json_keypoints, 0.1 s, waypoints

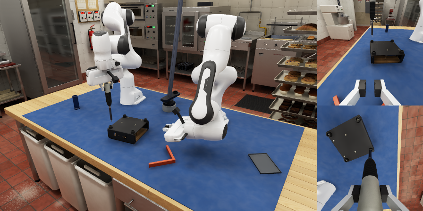R 519 -36 320, -1 -1 -100, 98 -18 -1, 30. L 468 315 163, 18 -97 -17, -98 -18 0, 13. Camera 1257 891 717, -72 -57 -40, -61 79 -3
{"right": {"points": [519.7, -35.0, 440.2, 494.2, -31.8, 320.3, 543.4, -40.6, 320.1]}, "left": {"points": [446.5, 431.3, 183.4, 451.3, 312.0, 163.4, 483.9, 317.9, 163.4]}}

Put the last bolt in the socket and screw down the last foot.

{"right": {"points": [519.4, -46.1, 426.2, 510.3, -46.2, 306.1, 529.9, -49.9, 306.3]}, "left": {"points": [447.4, 431.1, 183.7, 452.1, 311.8, 163.3, 484.7, 317.6, 163.4]}}
